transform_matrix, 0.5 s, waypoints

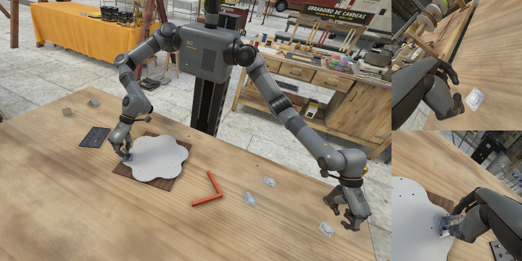R 625 -96 49, 0 6 -100, 99 -10 -1, 7, tips 17 30 123, 25 62 124, 6 45 63, -14 43 56. L 482 774 79, 2 2 -100, -71 -70 -3, 8, tips 17 -29 107, 25 -64 109, 6 -44 75, -13 -40 67. Camera 1036 405 690, -72 -30 -63, -46 88 11
right matrix: 0.100 0.995 0.000 0.625 0.993 -0.100 0.058 -0.096 0.058 -0.006 -0.998 0.049; gripper: 0.007; thumb: 0.017 0.030 0.123; index: 0.025 0.062 0.124; middle: 0.006 0.045 0.063; ring: -0.014 0.043 0.056
left matrix: 0.705 -0.709 0.019 0.482 -0.709 -0.704 0.023 0.774 -0.003 -0.029 -1.000 0.079; gripper: 0.008; thumb: 0.017 -0.029 0.107; index: 0.025 -0.064 0.109; middle: 0.006 -0.044 0.075; ring: -0.013 -0.040 0.067

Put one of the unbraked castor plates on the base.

right matrix: 0.101 0.995 0.000 0.626 0.993 -0.100 0.058 -0.096 0.058 -0.006 -0.998 0.046; gripper: 0.000; thumb: 0.020 0.043 0.120; index: 0.024 0.050 0.119; ring: -0.013 0.042 0.057
left matrix: 0.705 -0.709 0.018 0.482 -0.710 -0.704 0.023 0.775 -0.003 -0.029 -1.000 0.079; index: 0.025 -0.063 0.108
